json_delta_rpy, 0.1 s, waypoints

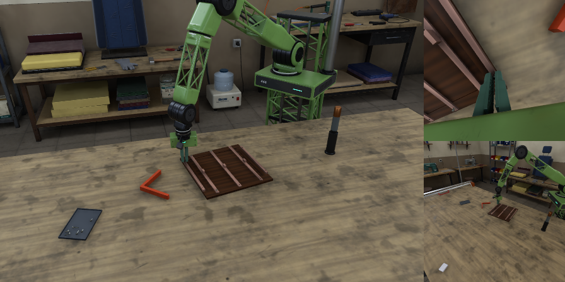R 877 -39 17, 1 1 -100, 72 -69 0, 6. Base. Camera 1820 863 874, -68 -54 -50, -62 79 -1

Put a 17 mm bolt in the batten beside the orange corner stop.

{"arm": {"position": {"x": -0.2, "y": 1.1, "z": 2.2}, "rotation": {"roll": 0.1, "pitch": 0.0, "yaw": -26.1}, "grip": 0.00}, "base": {"forward": 0.4, "left": -0.4, "turn_left": 0.0}}
